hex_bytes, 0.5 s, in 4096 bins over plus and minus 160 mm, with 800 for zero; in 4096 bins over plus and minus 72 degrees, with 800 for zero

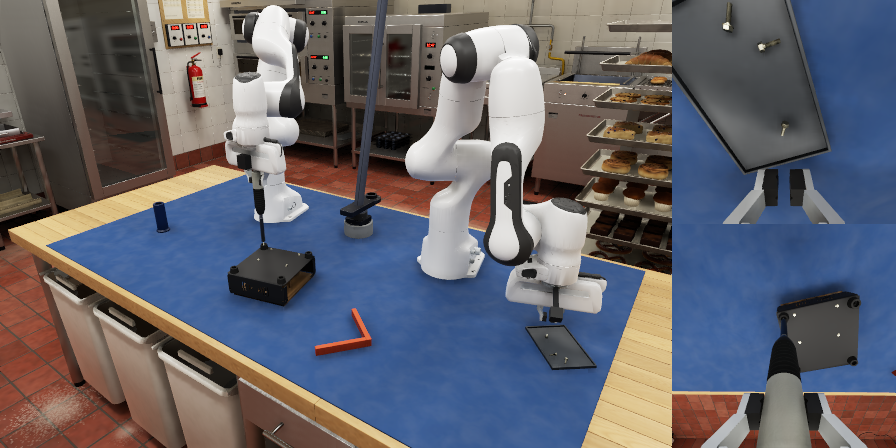R -234 431 1294, -1 100 0, 80 0 -61, 30. L 480 672 951, 0 100 0, -95 0 32, 9. Camera 717, -1 40 91, 100 3 0

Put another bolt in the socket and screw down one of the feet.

7F980288D800800800FFF800800800800800800E22
